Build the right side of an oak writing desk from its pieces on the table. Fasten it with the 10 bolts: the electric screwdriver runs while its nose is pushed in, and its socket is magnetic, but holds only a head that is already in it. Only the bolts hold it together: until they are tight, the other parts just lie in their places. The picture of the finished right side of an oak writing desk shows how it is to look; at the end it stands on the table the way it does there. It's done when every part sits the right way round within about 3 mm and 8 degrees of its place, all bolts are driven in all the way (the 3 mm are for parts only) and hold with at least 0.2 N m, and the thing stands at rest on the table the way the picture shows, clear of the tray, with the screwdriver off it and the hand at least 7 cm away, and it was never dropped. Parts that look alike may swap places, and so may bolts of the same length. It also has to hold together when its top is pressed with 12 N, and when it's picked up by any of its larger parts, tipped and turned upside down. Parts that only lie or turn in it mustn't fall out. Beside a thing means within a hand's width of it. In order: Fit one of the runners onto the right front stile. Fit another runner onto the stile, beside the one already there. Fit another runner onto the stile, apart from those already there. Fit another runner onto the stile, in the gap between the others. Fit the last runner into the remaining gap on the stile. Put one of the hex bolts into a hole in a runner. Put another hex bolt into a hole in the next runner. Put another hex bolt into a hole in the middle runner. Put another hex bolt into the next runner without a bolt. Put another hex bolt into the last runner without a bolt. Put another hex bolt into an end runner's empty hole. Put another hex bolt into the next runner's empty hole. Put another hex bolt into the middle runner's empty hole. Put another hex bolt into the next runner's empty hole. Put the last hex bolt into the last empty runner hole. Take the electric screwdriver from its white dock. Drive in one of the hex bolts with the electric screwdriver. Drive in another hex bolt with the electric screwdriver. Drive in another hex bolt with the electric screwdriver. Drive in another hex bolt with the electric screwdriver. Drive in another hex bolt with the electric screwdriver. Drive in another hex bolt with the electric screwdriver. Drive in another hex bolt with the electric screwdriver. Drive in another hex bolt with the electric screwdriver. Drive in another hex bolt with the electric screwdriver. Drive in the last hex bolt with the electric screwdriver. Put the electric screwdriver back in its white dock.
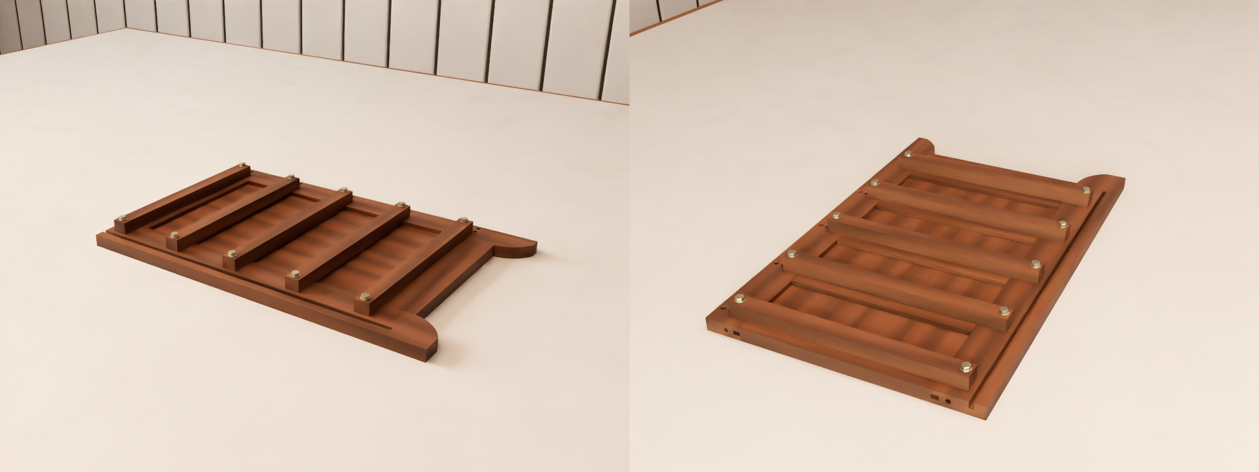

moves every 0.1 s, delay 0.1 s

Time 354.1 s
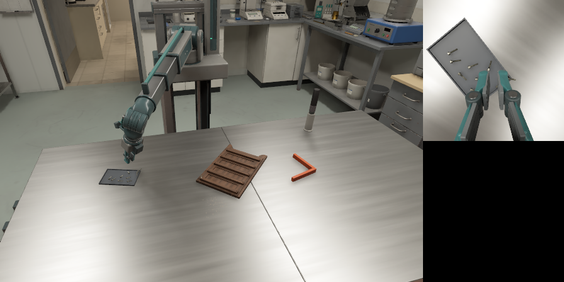C533 R413672479470589533572498570010e435617484

R491523502509524508500
R497519502506514505500
hold
hold
hold
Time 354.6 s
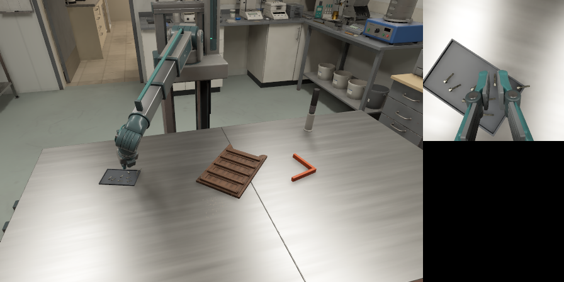C533 R411679480472584547585499552010e432626476

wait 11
R500502500
R500505500
R500510500500501500500
R500515500
R500517499
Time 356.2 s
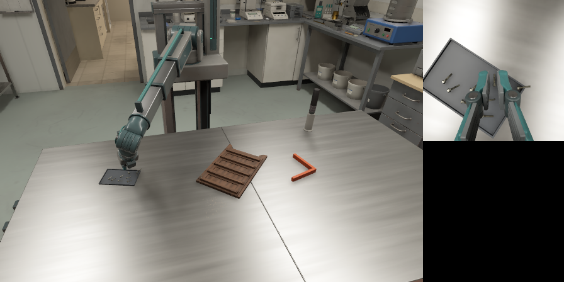C533 R411681480472584547585499552010e432628476

R500516499
R499513499
R499510500
R499507500
hold
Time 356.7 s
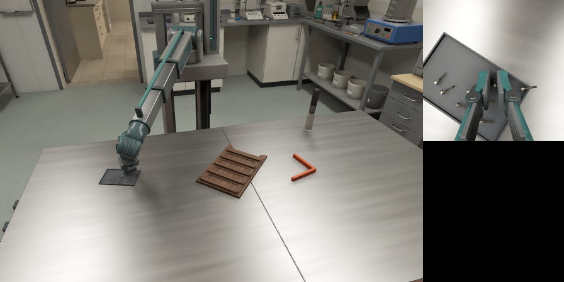C533 R411686480472584547586499552010e431632476

hold
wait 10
R500502501499500499500
hold
hold
hold
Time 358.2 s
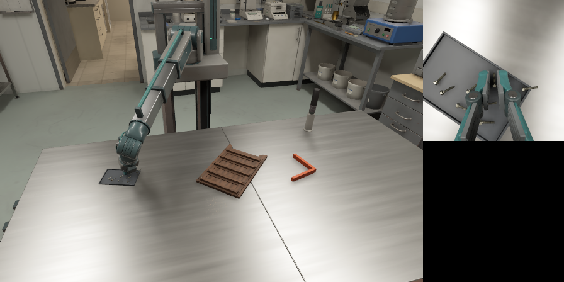C533 R411686480473584547586499552010e431632476

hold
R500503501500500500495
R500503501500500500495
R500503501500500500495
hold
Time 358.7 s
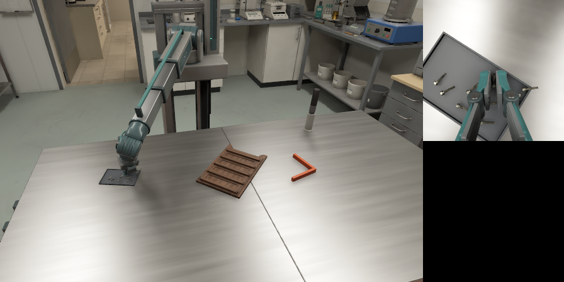C533 R410686480472584546586500552007e431632476

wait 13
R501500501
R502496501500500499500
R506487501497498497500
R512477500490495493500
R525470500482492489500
